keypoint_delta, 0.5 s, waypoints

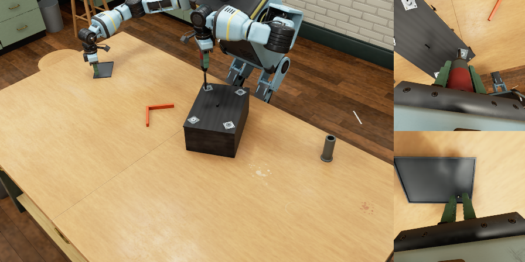R -605 1184 1831, 0 100 0, 29 0 -96, 15. L -22 925 1458, 0 100 -1, -27 1 96, 36. Base. Camera 1210, -4 67 74, 100 6 0

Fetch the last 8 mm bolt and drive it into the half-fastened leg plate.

R501509500500500500500500500 L501507500509499467490500534 B500499500
